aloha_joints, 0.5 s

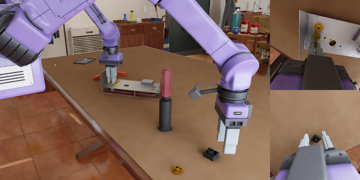R joints 136 31 -20 83 5 -53 19, 486 -534 804, 0 0 -100, -56 -83 0, 46. L joints 143 -13 21 106 6 -42 78, 456 73 817, 0 0 -100, 64 -77 0, 10. Torso joints 656. Base. Camera 10 -875 1155, 48 80 -35, 85 -52 -2
[2.497, -0.218, 0.362, 1.842, 0.098, -0.731, 1.370, 0.10, 2.367, 0.537, -0.341, 1.446, 0.086, -0.923, 0.333, 0.49, 0.656, 0.000, 0.000, 0.000]

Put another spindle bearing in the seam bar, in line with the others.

[2.479, -0.228, 0.357, 1.844, 0.093, -0.704, 1.363, 0.00, 2.366, 0.537, -0.340, 1.446, 0.086, -0.923, 0.333, 0.49, 0.656, 0.000, 0.000, 0.000]
